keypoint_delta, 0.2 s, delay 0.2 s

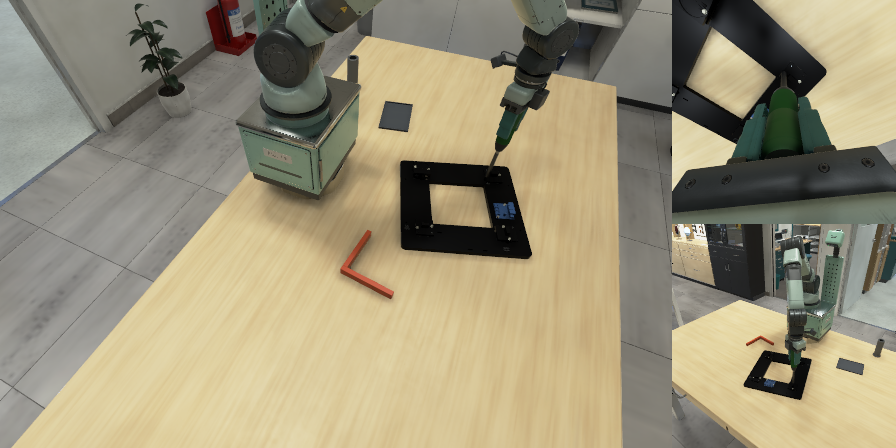R 412 556 720, 0 100 -1, 72 1 69, 33. Camera 743, -1 79 61, 100 1 0

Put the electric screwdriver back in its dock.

R474468532526500524476499480
